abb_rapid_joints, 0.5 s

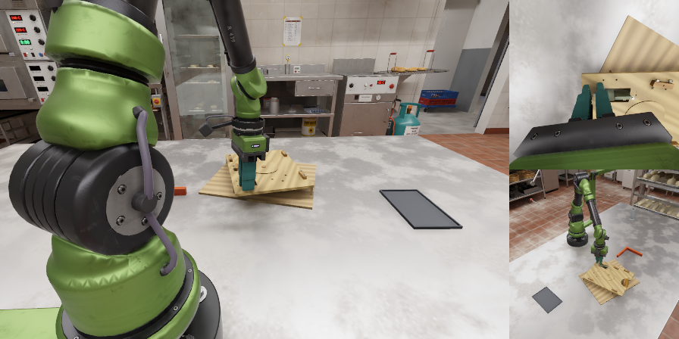R joints 26 20 5 123 -11 45 37, 315 -116 49, -2 5 -100, 95 32 0, 12. Camera -174 -122 314, 90 -2 -43, -3 -100 -1
MoveAbsJ [25.7,20.4,4.5,122.5,-10.6,45.3,37.1], vmax, fine, tool0;
g_MoveTo 12.5;

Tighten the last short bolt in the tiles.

MoveAbsJ [28.8,20.7,8.4,122.3,-14.4,46.3,18.8], vmax, fine, tool0;
